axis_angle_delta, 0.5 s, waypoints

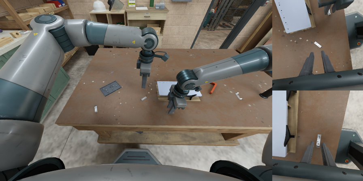R 420 -210 35, -1 0 -100, -100 2 1, 28. L 528 -41 154, 0 0 -100, -99 11 0, 28. Base. Camera 132 0 567, 64 1 -77, 2 -100 0

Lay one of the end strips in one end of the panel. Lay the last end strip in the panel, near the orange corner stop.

right position: 0.0 0.0 0.0
left position: -1.0 0.5 -9.5; rotation: 0.00 -0.01 1.00 39.2
base: 0.0 0.0 0.0
